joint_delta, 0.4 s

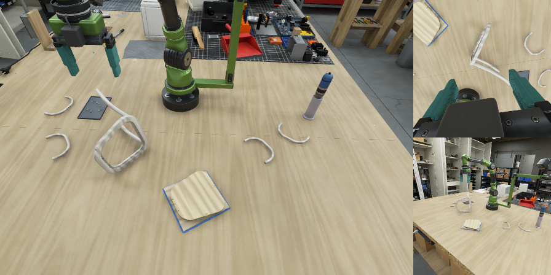R joints 25 8 -1 78 -38 116 -65, 342 -162 353, 0 1 -100, 1 -100 -1, 94. Camera 835 110 656, -68 1 -73, -2 100 3

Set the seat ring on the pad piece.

R544463487585613419371450
